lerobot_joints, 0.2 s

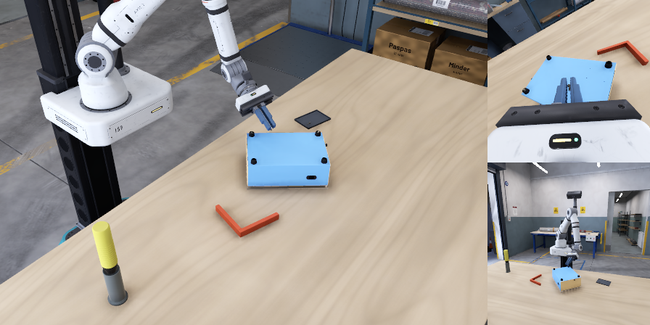R joints -48 42 125 -110 56 -1, 531 263 155, 85 -21 -48, -35 -91 -21, 6. Torso joints 532. Base. Camera 1318 -759 978, -53 60 -60, 75 66 0
{"j1.pos": -47.7, "j2.pos": 42.0, "j3.pos": 124.7, "j4.pos": -110.5, "j5.pos": 55.5, "j6.pos": -0.6, "grip.pos": 6, "t1.pos": 532.1, "forward.pos": 0.0, "left.pos": 0.0, "turn_left.pos": 0.0}

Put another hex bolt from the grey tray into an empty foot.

{"j1.pos": -43.5, "j2.pos": 43.0, "j3.pos": 130.5, "j4.pos": -123.8, "j5.pos": 63.6, "j6.pos": 3.3, "grip.pos": 0, "t1.pos": 532.1, "forward.pos": 0.2, "left.pos": 0.0, "turn_left.pos": 0.0}
